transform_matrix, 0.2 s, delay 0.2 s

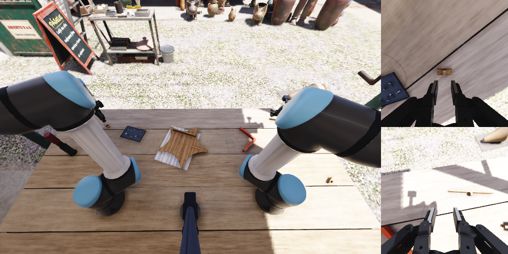R 522 -555 133, 48 -10 -87, -18 -98 1, 35. L 545 589 87, 0 -1 -100, 63 78 -1, 26. Camera -87 -1 855, 59 0 -81, -1 -100 0
right matrix: 0.861 -0.181 0.475 0.522 -0.152 -0.983 -0.100 -0.555 0.485 0.014 -0.874 0.133; gripper: 0.035
left matrix: -0.779 0.627 -0.004 0.545 0.627 0.779 -0.006 0.589 0.000 -0.007 -1.000 0.087; gripper: 0.026

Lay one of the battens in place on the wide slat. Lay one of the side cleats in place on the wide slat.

right matrix: 0.797 -0.213 0.565 0.519 -0.170 -0.977 -0.128 -0.633 0.580 0.006 -0.815 0.087; gripper: 0.027
left matrix: -0.779 0.627 -0.004 0.545 0.627 0.779 -0.004 0.589 0.001 -0.006 -1.000 0.086
